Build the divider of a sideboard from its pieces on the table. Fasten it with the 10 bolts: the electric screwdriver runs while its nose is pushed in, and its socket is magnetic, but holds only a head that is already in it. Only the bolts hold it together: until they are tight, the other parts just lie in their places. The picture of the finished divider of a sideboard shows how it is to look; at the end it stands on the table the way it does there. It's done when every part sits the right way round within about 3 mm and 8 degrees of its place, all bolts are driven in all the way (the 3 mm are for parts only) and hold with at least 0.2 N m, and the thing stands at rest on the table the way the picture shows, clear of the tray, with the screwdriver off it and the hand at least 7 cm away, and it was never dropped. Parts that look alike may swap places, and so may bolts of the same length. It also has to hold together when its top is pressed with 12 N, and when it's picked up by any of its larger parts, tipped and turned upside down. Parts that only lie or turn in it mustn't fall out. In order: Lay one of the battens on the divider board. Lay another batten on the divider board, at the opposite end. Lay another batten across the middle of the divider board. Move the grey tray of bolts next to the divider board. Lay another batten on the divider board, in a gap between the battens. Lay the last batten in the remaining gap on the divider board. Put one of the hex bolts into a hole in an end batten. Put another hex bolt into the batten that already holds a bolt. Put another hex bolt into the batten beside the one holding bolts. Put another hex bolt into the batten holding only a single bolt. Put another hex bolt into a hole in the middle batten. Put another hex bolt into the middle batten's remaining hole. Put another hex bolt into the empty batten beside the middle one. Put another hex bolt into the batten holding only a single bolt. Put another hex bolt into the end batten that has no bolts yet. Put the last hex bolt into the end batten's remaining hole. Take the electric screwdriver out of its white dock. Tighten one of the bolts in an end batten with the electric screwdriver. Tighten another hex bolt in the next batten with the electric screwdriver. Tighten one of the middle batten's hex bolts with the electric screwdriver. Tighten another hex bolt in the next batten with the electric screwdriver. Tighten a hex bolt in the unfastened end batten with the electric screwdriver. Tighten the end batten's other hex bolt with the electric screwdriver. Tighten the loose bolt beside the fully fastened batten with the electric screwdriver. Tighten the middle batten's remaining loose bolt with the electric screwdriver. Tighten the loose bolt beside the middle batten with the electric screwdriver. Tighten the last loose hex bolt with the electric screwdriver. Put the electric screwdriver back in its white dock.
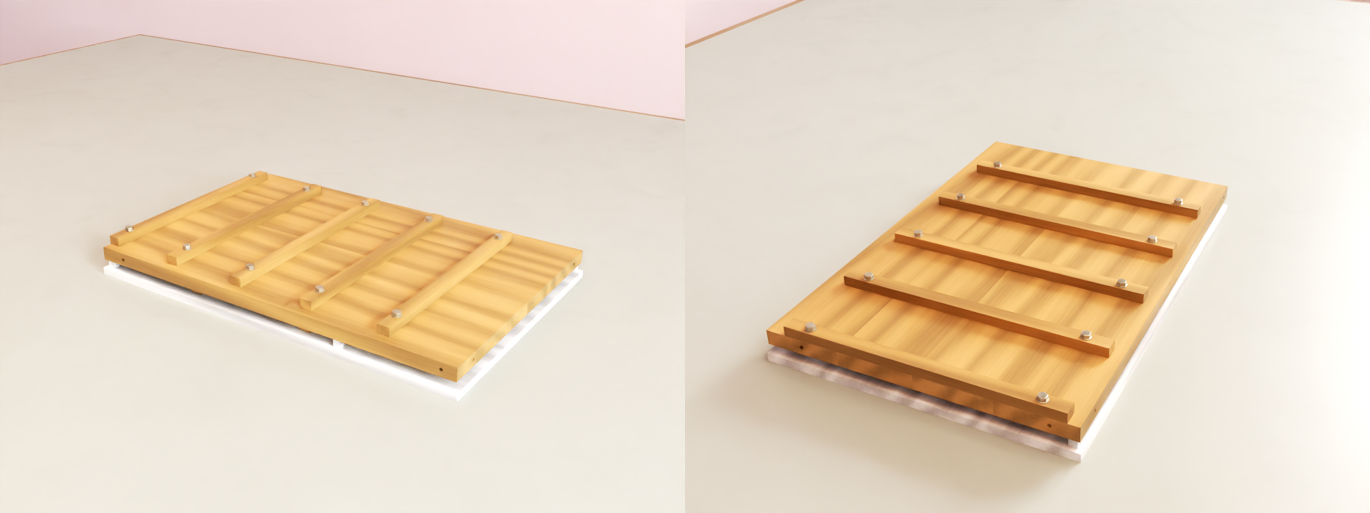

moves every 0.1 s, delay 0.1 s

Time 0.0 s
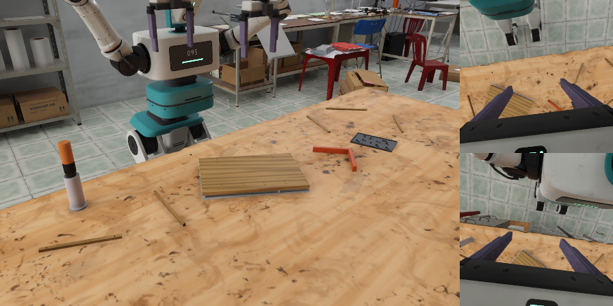C527 R452562571500600500577500564128e380513560 L526569578499600500577501564128e549535641

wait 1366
R500498500 L500498500
R500491500e500491500 L500491500e500491500
R500483500e500482500 L500483500e500482500
R500477500e500475500 L500476500e501476500
R500474500e500472500 L500474500e501473500
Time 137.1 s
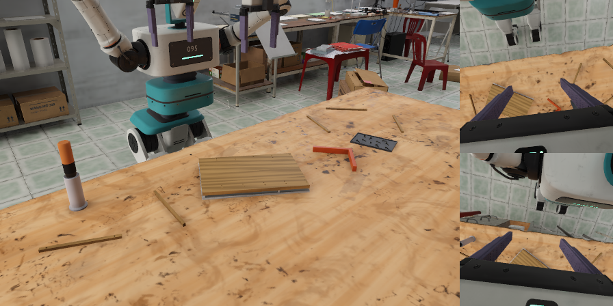C527 R452557571500600500577500564128e380510560 L526563578499600500577501564128e548531641

R500472500e500470499 L500472500e501471500
R500473500e499470498 L500473500e502471500
R500477500e499472497 L500477500e504475499
R500485500e498478497 L500484500e505482499
R500493500 L500493500
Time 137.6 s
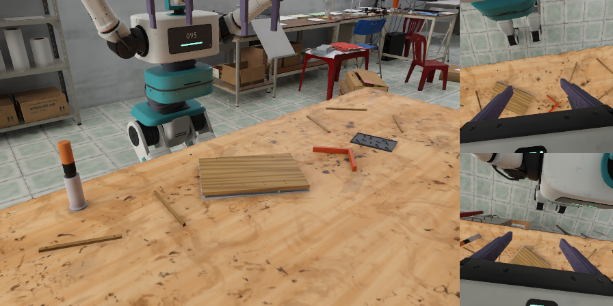C527 R452543571500600500577500564128e380496561 L526549578499600500577501564128e547517641

hold
hold
hold
hold
hold
R500500500
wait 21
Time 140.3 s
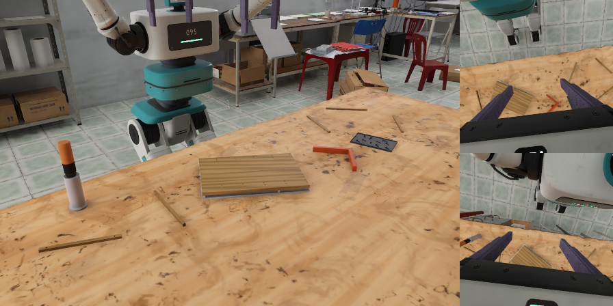C527 R452542571500600500577500564128e380494561 L526549578499600500577501564128e548515641

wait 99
R499500498500501500500
R498499495500503499500
R496498491499506498500
R494498487499508497500e488501502
R491497483499511497500
R488497480499513496500e481505503
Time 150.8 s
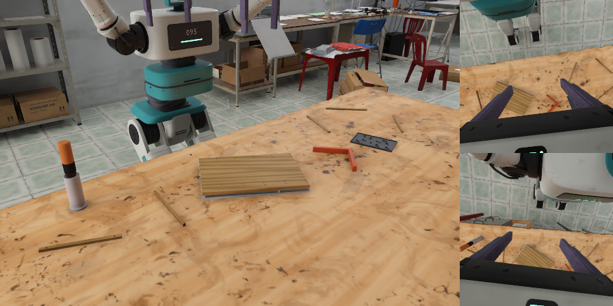C527 R451541567503600499582498558128e377494561 L526548578499600500577501564128e548515641

R486497476499515495500
R483497473500518495500e476510504
R479499471501520494500e474512506
R477501470501521493500
R474503470502521493500e471518503
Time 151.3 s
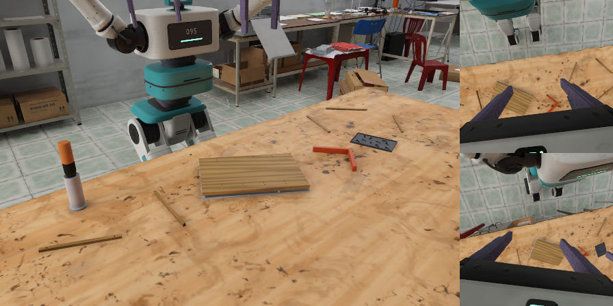C527 R443540553512599498595489530128e364499562 L526549578499600500577501564128e549515641

R472506469503522493500
R472509470504523493500e472524503
R472514471506524493500e473527502
R472518472508525492500e474532499
R474522473510525492500
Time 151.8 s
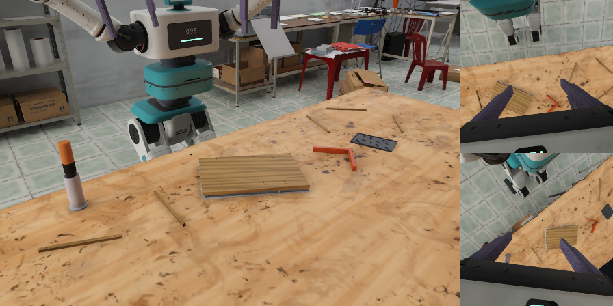C527 R428544536525597498596474486128e348513563 L526549578499600500577501564128e549515641

R477526475512525493500e481538493
R483531477513525494500
R490534480514523495500
R497537483515521496500e496540484
R504539486516519498500e502540480
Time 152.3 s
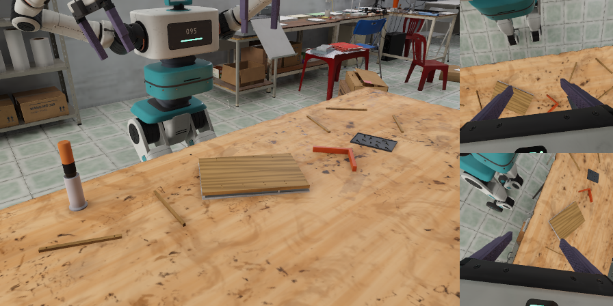C527 R417559523540592505574472439128e338535558 L526549578499600500577501564128e549515641

R512539490516516500500e507537477
R518538494514514502500e513534475
R524535498513511504500e518530474
R528533500512510506500e523527473
R531530501510510507500e526521473
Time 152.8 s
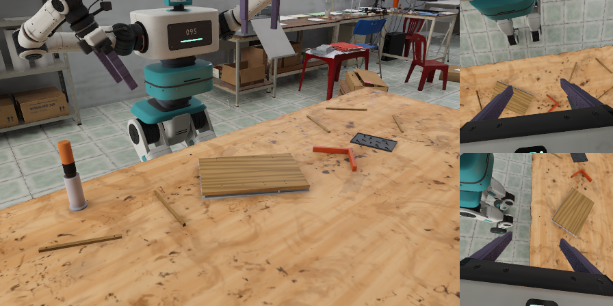C527 R425580518542589519552493415128e343555545 L526549578499600500577501564128e548515641

R533526503508510509500e529515474 Le499502499
R533521502506510511500e532509474
R534516501505512513500e537503473
R532513501502513513500e536497477
R527511501499513513500e533495482
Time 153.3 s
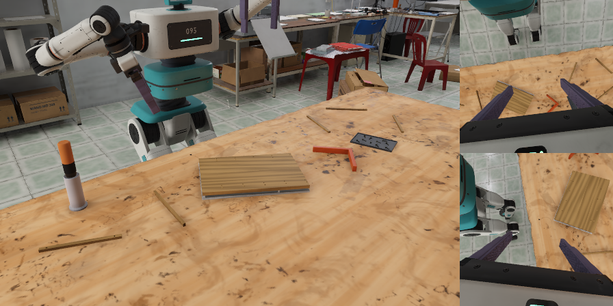C527 R441593519532591525536513408128e361562531 L526548578499600500577501564128e549515641

R524508500497512512500e532491484 Le499501500
R522506499495511512500e530488487
R519503497494511511500e528487490 Le499502499
R516501497493510509500
R512501497493509508500e521488495
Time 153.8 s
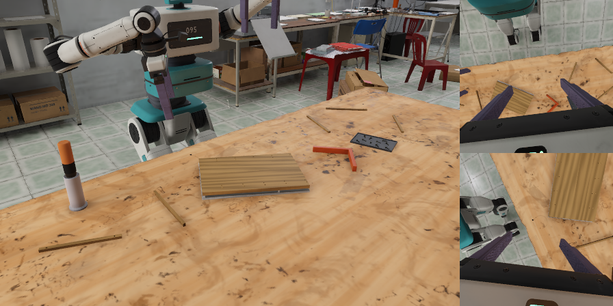C527 R455597519512598515508514401128e378557523 L526548578499600500577501564128e549514641

R511499496493508506500 Le499500500
R508498496494507505500
R506499497495505504500e511490498
R504500498496504503500
R503499499497502501500
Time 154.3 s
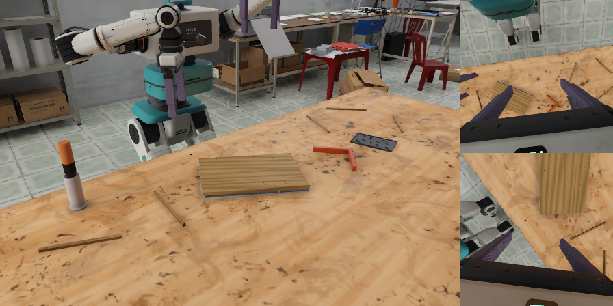C527 R460597517502600502493502400128e388551521 L526548578499600500577501564128e549515641

hold
hold
R500500499500500500500
hold
R500500500
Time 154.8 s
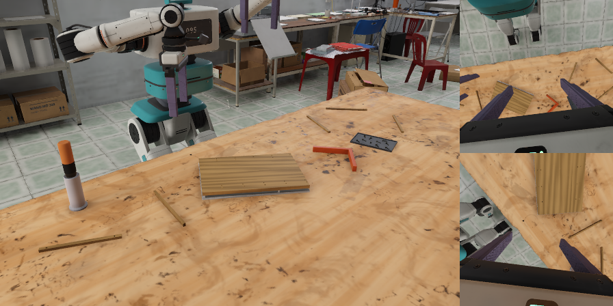C527 R461597517501600499491499400128e389550521 L526549578499600500577501564128e549515641

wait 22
L501501500500500500488
L503503502500499500500
L507506505500498500475e503500510
L514510510500497500500e506497519
L520514514500496500488e509495527
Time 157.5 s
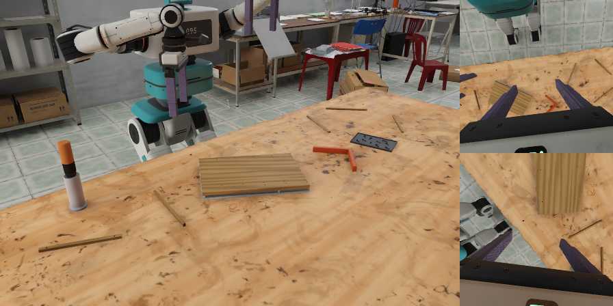C527 R461597517501600499491499400128e389550521 L528550579499600500576501565103e550515643

L526520518500494500500e512496533
L531525521500493500488
L534526523500492500500e519513532
L535527524500492500487
L534527524500492500500
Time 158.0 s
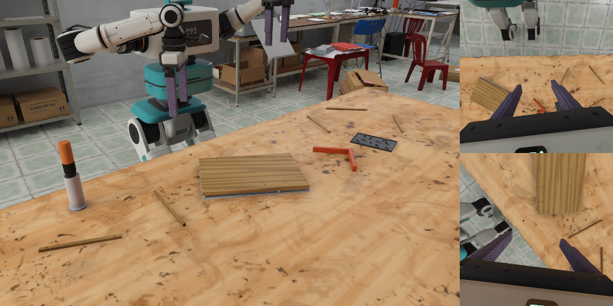C527 R461597517501600499491499400128e389550521 L544563591500600499566501575069e557516660

L533528524500492500488
L533528524501492500500
L533528523501492500488e508517528
Re499497501 L533529524500492500500
L534529525500493500487
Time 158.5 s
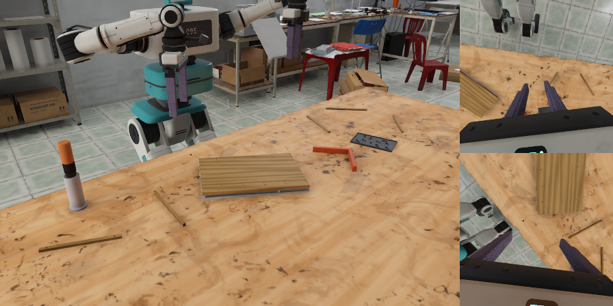C527 R461597517501600499491499400128e389551521 L562579604499600500554501584042e564527676

L534530526500493500500
L534530525500492499500
L534530524501492499500e502515522
L534530524501492500500
L535531524500492500500
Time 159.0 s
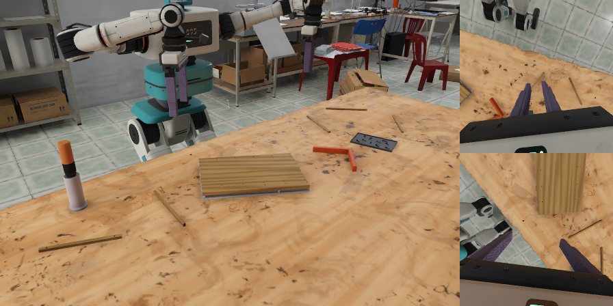C527 R461597517501600499491499400128e389549521 L581595618499600500542501591029e567538690

L536533525500492499503
L536533524500492499500
L535532523500492499500
L535532523500492499500
L534531524500492500496e499507506
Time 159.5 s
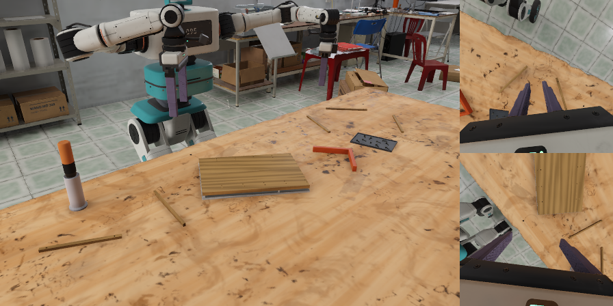C527 R461597517501600499491499400128e389549521 L598611630499600499529501596032e566547698

L534531524500493500500
L534531523500493499500
L531531521500493499500
L526528518500494499500
L519524513500495499500
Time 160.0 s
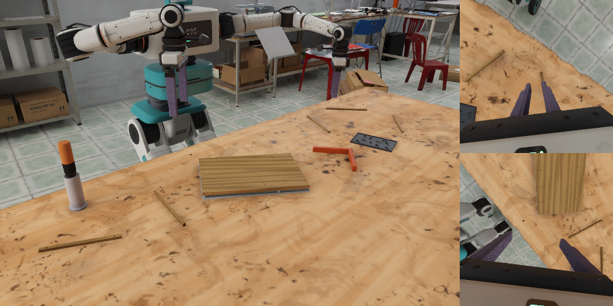C527 R461597517501600499491499400128e389549521 L617630644499600499514501599028e567551699

L513520509500497499500
L508513504500498499500
L503506501
L501502500
hold
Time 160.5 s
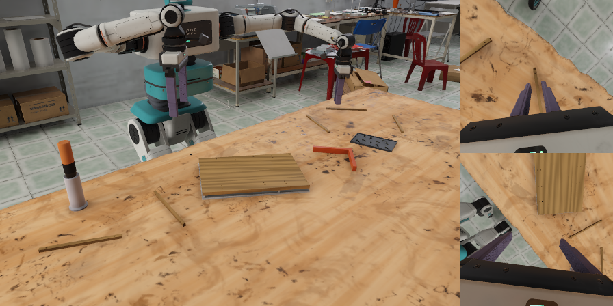C527 R461597517501600499491499400128e389549521 L622638648499600499509501600028e568554697

L500500500
hold
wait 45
L500501500
L500504500
L500508500
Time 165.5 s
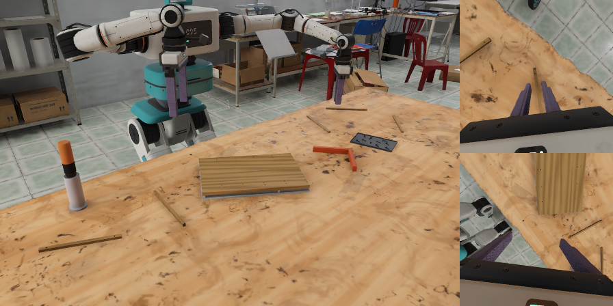C527 R461597517501600499491499400128e389549521 L622638648500600499509501600028e568554697

L501512500
L501513501
L500512500
L500510500
L500506500
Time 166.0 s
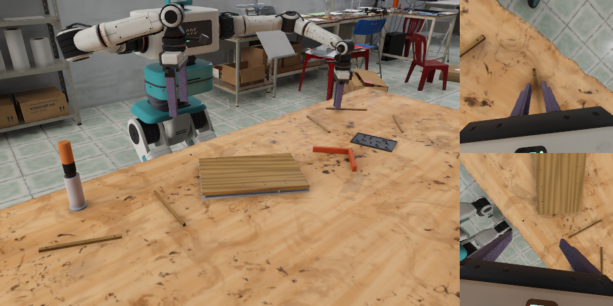C527 R461597517501600499491499400128e389549521 L623644648500600499510501600028e568556696

L500503499
hold
hold
L500500500500500500472
hold
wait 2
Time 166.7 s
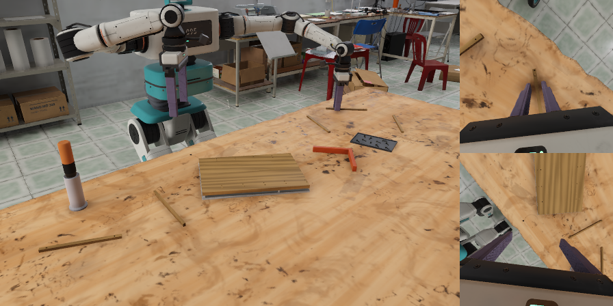C527 R461597517501600499491499400128e389549521 L623645648500600499509501600028e568556695

hold
hold
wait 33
R500500500500500500473
R503499501501499499500 L501497500
R507499502503497496460 L501494500
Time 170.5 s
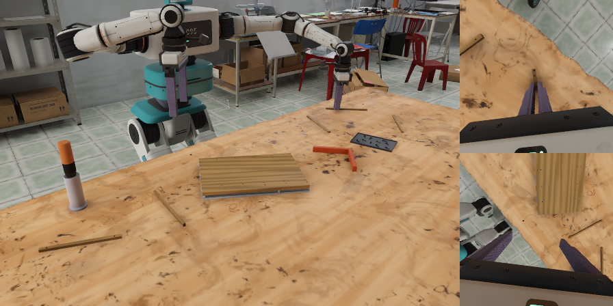C527 R461597517501600499491499400128e389549521 L623645648499600499510501600008e568556695

R513498505505494492460 L500487499
R518497508507492488460 L497480498500500501500
R525496511510489484472 L492475494498499503500
R531496513512487480472 L486474488496497506500e499491502
R535495515513485476500 L477476479494495509500
